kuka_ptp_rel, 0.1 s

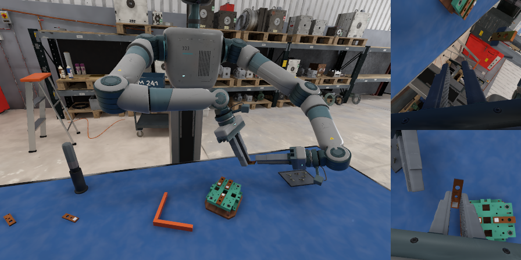R joints 72 20 -91 109 -129 65 58, 589 83 159, 32 41 -85, 60 -78 -14, 16. L joints 64 34 -90 54 -36 96 11, 551 177 124, -60 -72 -34, 32 -61 72, 23. Torso joints 769. Base. Camera 1069 -253 551, -86 24 -44, 25 97 4

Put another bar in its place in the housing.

R: PTP_REL {A1 -0.38, A2 0.29, A3 1.21, A4 -1.58, A5 2.64, A6 2.37, A7 4.41}
R: GRIP(9.4)
